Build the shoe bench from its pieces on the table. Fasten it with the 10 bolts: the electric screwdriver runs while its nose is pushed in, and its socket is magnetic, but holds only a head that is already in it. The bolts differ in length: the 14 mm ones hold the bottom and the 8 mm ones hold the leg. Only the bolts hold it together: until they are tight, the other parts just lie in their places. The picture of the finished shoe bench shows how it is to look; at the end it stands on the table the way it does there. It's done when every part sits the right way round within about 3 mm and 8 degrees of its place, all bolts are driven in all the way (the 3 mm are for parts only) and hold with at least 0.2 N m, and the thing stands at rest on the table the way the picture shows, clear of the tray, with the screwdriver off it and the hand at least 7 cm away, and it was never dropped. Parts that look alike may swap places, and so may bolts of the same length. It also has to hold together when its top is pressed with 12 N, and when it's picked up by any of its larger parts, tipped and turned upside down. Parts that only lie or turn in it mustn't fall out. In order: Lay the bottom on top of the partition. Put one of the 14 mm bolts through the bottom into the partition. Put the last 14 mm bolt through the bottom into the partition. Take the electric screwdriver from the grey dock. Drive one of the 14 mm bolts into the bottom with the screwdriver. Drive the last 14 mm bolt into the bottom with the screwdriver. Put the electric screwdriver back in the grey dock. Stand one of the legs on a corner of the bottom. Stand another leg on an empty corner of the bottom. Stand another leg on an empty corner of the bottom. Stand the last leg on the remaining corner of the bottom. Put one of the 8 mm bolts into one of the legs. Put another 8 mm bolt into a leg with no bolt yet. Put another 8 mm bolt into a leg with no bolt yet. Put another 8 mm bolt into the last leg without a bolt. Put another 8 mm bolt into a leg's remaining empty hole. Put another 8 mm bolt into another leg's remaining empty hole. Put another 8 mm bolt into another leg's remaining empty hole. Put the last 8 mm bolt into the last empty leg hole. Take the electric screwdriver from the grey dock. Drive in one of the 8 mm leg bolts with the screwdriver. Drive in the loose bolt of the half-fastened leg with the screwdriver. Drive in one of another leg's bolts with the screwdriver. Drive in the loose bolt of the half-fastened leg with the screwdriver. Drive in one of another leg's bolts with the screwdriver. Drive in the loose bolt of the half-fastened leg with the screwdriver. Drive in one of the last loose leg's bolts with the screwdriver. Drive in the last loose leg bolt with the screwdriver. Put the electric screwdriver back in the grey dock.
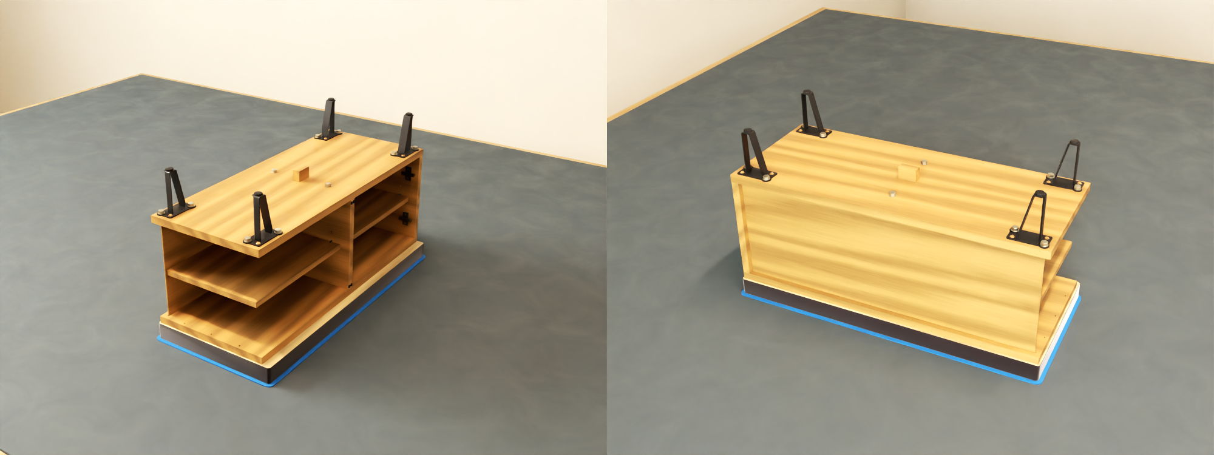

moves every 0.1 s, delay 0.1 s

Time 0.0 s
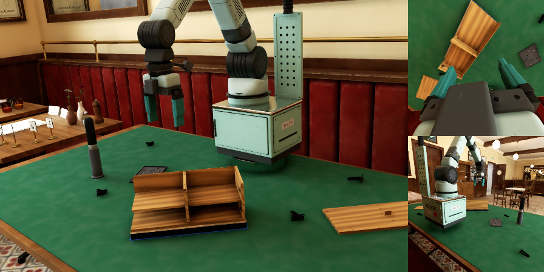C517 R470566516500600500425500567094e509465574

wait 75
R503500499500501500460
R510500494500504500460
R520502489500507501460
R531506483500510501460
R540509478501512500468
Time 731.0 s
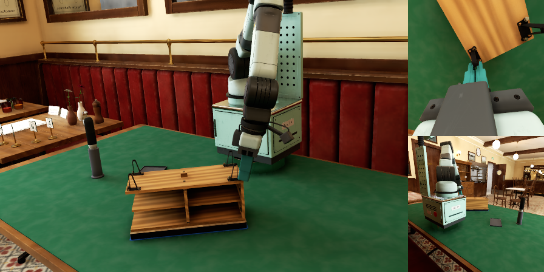C517 R520603497478597505524500597006e547484545

hold
hold
hold
hold
hold
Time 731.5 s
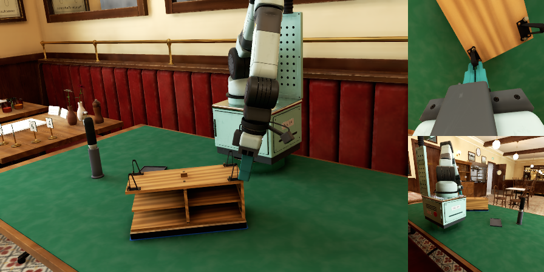C517 R520602497478597505524500597006e547484545

hold
hold
hold
R500501500
hold
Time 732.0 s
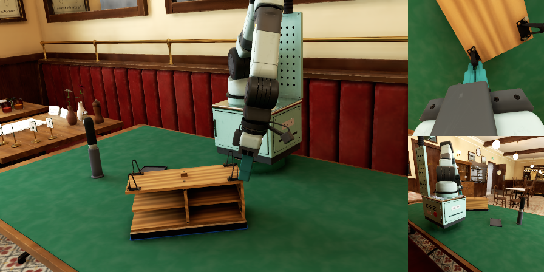C517 R520602497478597505524500597006e547484545

R500501500
R500501500500500500516
hold
hold
hold
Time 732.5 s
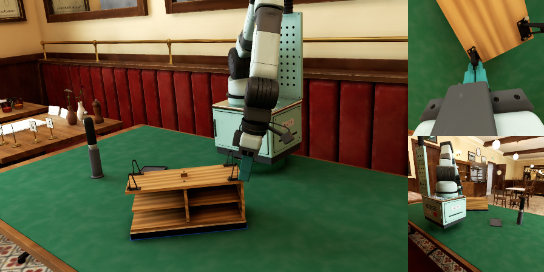C517 R520603497478597505524500597019e547484545

hold
hold
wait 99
R500497500
R502488500
R501477500500500500540
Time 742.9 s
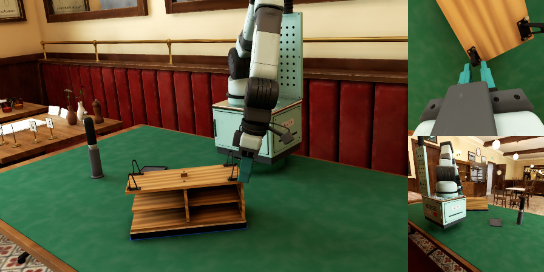C517 R520602497478597505524500597022e547483546

R494467500501499499540
R483464501501497498540
R466474504502496497540
R454486508503495497527
R447492511502495496500
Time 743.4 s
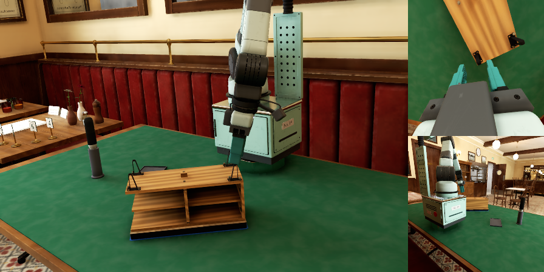C517 R510587498481598507520497598061e538475552

R447494512501496496500
R448495515501496497500
R447496519502496497500
R449497521501497497500
R450498522501497497500
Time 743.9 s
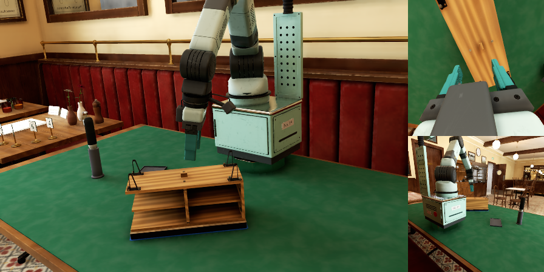C517 R482584505487599509512493599066e519475555

R448497524500497498500
R449497526500497498500
R453496528500497498500
R454497530500498497500
R455497531500498498500
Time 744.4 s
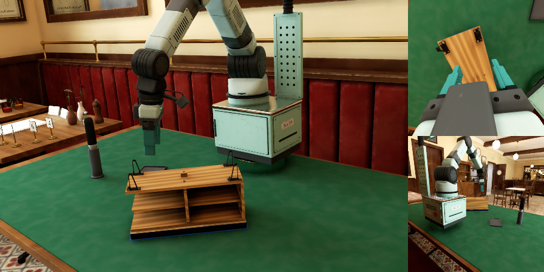C517 R455583517491599508506492600066e503476561

R455497534500498498500
R457496537500498498500
R460496540499498498500
R463496540499498499500e476501524
R464497541499498499500
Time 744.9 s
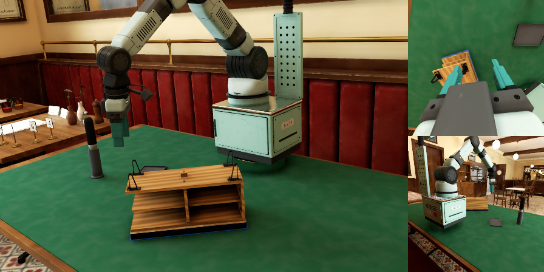C517 R431581535495600507502493600066e489477571

R463497543499498499500
R466497542499498498500
R467495546
R471494547499499499500
R473493548499499499500
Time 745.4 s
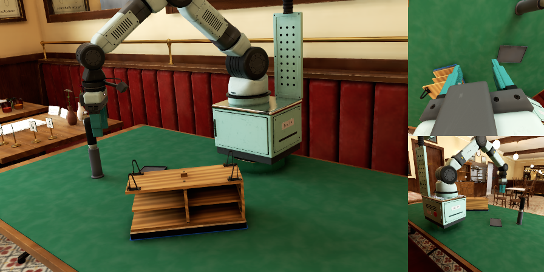C517 R412578557497600505498494600066e478479583

R474494549499499499500
R476494551499499499500
R478494551498499499500
R479493550498498500500
R481494550
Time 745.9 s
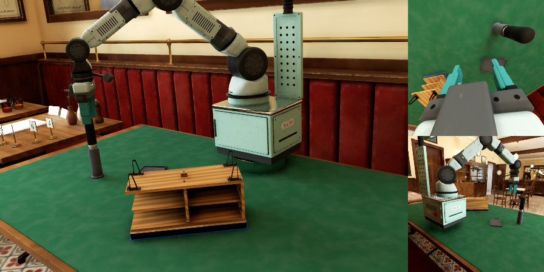C517 R397575583499600502496498600066e470482597

R484495551499499499500
R488498546498500499500
R491500537
R494501525
R496501512
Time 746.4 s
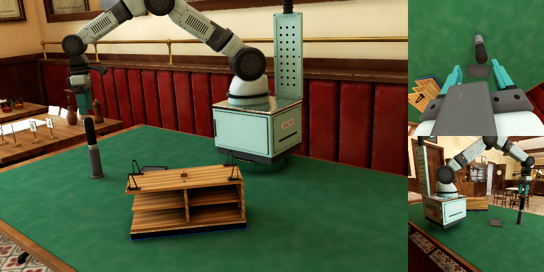C517 R389574605500600500495500600066e465485608

R498500504500500500500
hold
hold
hold
hold
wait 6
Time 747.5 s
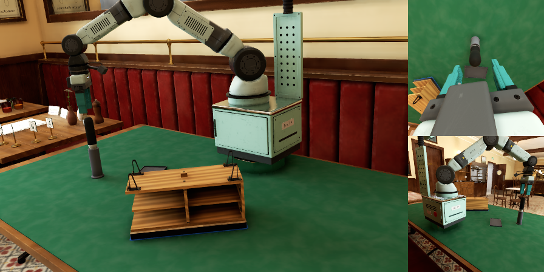C517 R389574607500600500495500600066e465485608

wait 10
R500501500500500500488
R501509499
R501520498
R501532498
R500541498
R500543499
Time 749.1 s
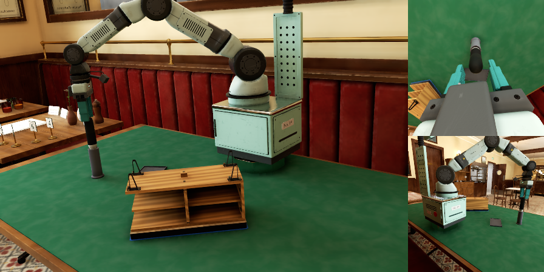C517 R389586607500600500495500600054e461490608

R499539500
R500529501
R501521500
R500512500
hold
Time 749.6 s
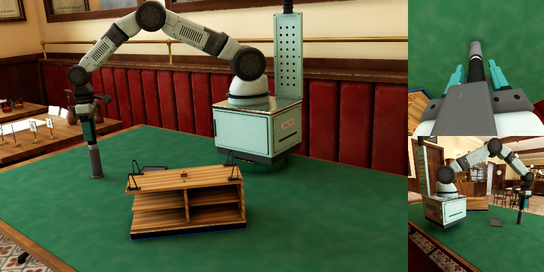C517 R389601607500600500495500600054e457497607

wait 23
R501500500
R502500499500500500460
R502500499500500500460
R501500500500500500460
R500499500500500500462
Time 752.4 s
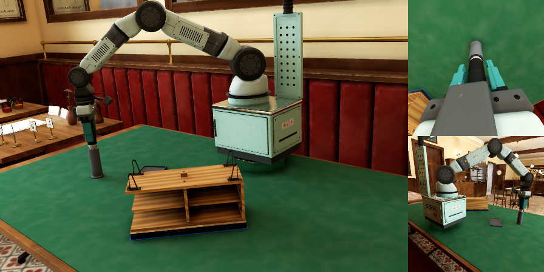C517 R390601607500600500495500600033e457496607

hold
hold
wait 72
R500495500
R500486500
R500473500
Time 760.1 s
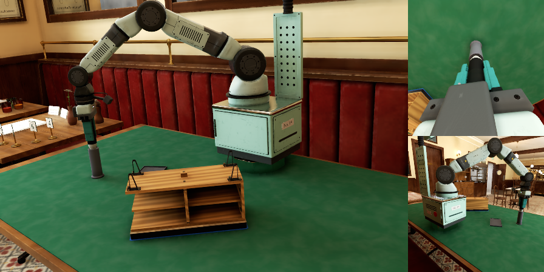C517 R390598607500600500495500600033e458495607

R500459500
R499451501
R498446500
R500451495500498500500
R503460485500496501500
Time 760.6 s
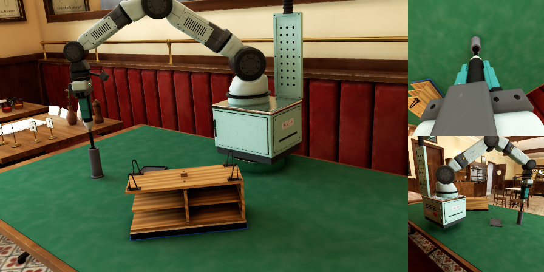C517 R389574606500600500494500600033e465485608

R508470473500493501500
R512480461499490501500
R516486452499487501500
R519489450499487500500
R521489450500487499500
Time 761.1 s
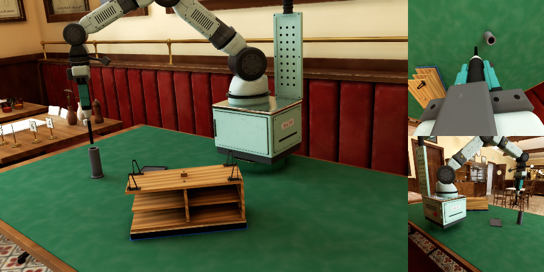C517 R397564586498600499475501597033e474477601

R522488453500486499500
R522488455500486499500
R524489454500487499500
R525490455500487499500
R526490456500487499500
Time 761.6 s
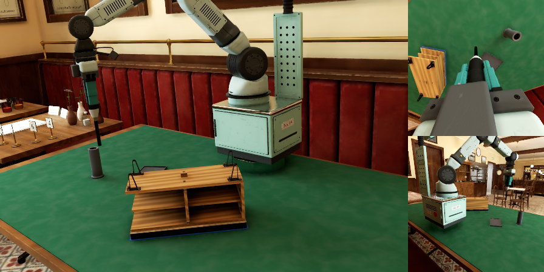C517 R411558562500600499452501588033e482472593

R527490456500486499500
R529490457500486499500
R530491460500486499500
R532490460500486499500
R532491461500486500500
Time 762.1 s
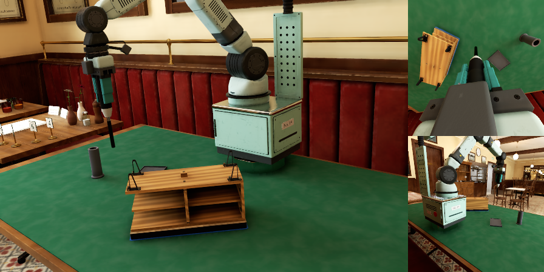C517 R428553540502600500431502572033e489469586

R533492460500486500500
R535494459500485500500
R535497461500485500500
R532505465500487501500
R524518473500490501500
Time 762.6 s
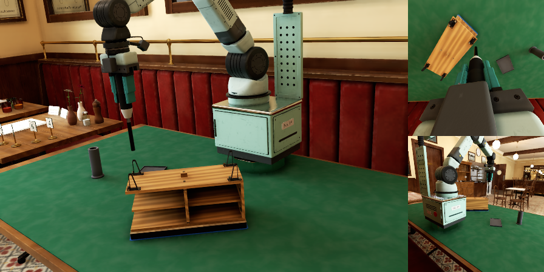C517 R446552521501600500415501552033e496468580

R515527482499493501500
R506525492
R502518498
R500508501
R499501501
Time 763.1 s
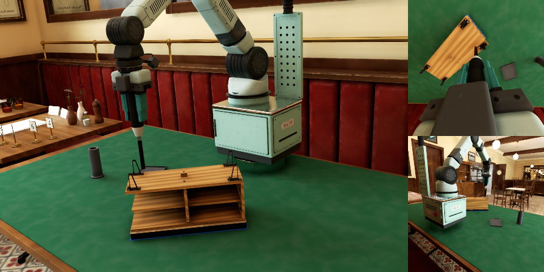C517 R451563516500600500412500547033e495470576

hold
hold
R500499500
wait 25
R500499501
R499501504
R497503506
R496504506
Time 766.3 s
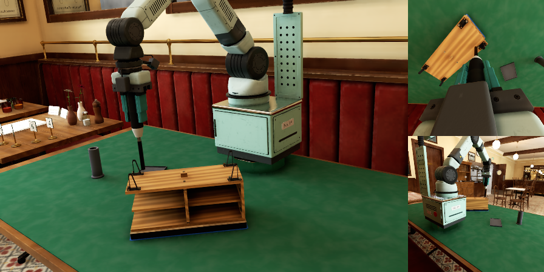C517 R450564517500600500412500547033e495470576

R497505505501500500500
R498504503
R499502500
R500501500
hold
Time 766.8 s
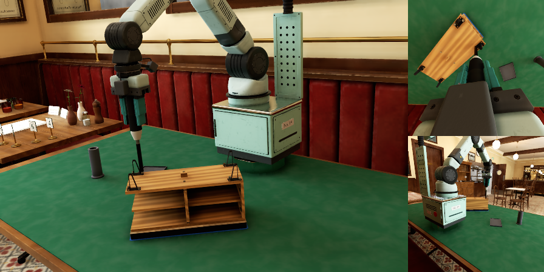C517 R449566519500600500412500547033e494471576

R500500500
R500500500
R500500500
hold
hold
hold
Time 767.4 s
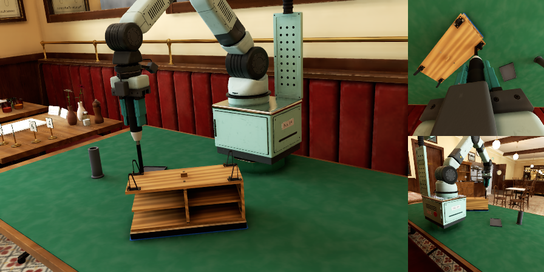C517 R449566519500600500412500547033e494471576

hold
hold
hold
hold
hold
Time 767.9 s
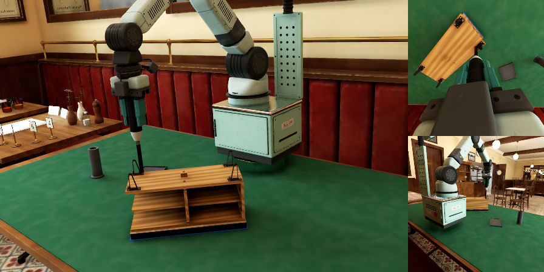C517 R449566519500600500412500547033e494471576

R499500501
R500500502
hold
R502500501
R502500499
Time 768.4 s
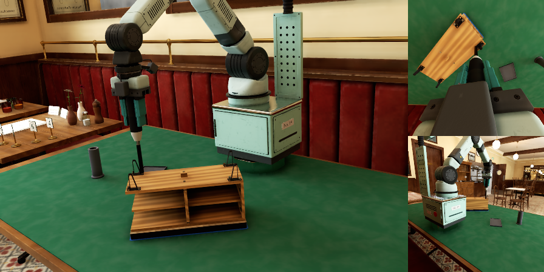C517 R449567519500600500412500547033e494471577

hold
R500500499
R500500498
R499500498
R499500499
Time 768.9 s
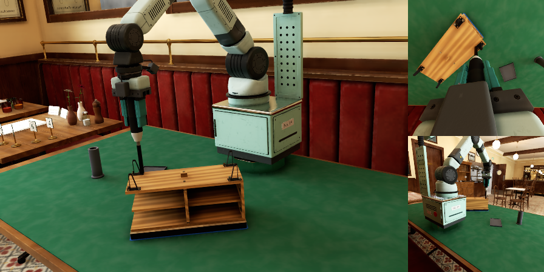C517 R449567518499600501412499547033e494471575

R498500500
hold
R498500501
hold
R499499502
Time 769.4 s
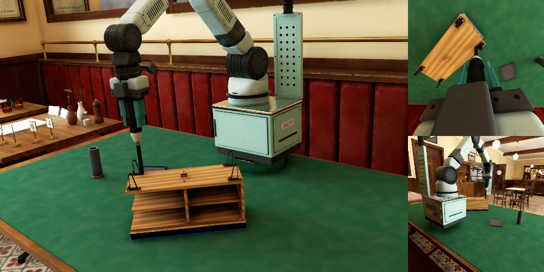C517 R449567518501600501412501547033e493472576

R500499502
R501499502
R501500501
R500500500
R500500499
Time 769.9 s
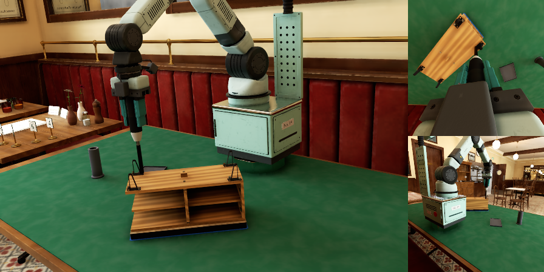C517 R449567519500600500412500547033e494471576

hold
hold
hold
hold
hold
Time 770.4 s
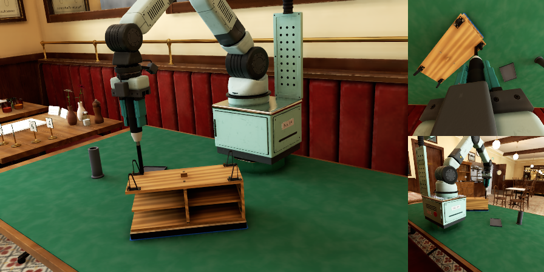C517 R449567519500600500412500547033e494471576

hold
hold
hold
hold
hold
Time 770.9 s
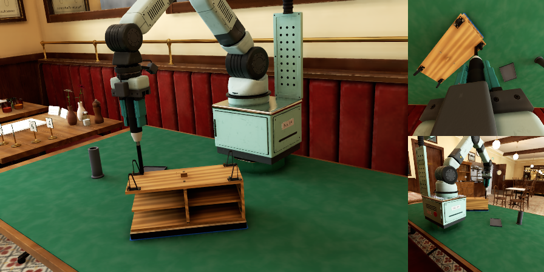C517 R449567519500600500412500547033e494471576

R500500500
R500502500
R500504500
R500505501
hold
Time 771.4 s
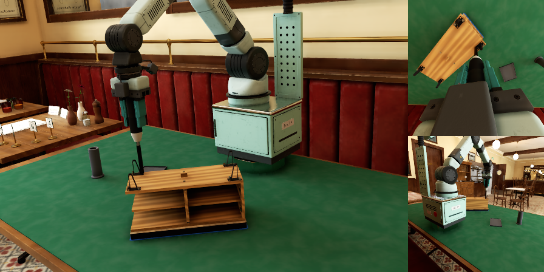C517 R449567519500600500412500547033e494471576

hold
R500504500
hold
R500505500
hold
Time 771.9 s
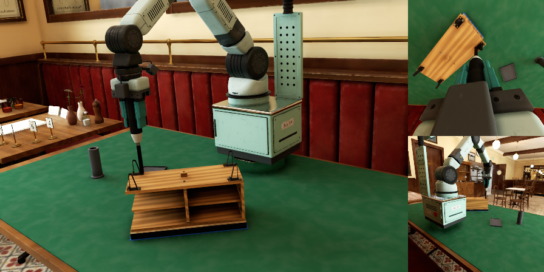C517 R449568519500600500412500547033e493471576

hold
hold
R500504501
R500505501
hold
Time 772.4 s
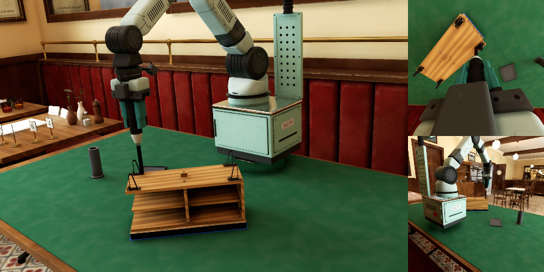C517 R449568519500600500412500547033e493471576

hold
hold
hold
hold
R501505500
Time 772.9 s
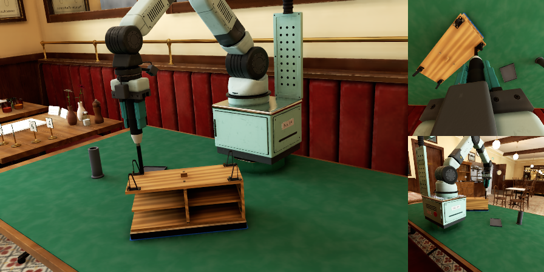C517 R449568519500600500412500547033e493472576

hold
hold
hold
hold
hold
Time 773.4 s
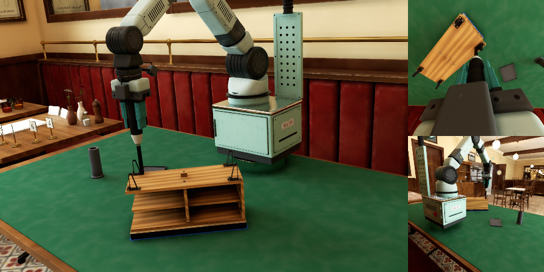C517 R449568519500600500412500547033e493472575

R500505501
hold
hold
hold
hold
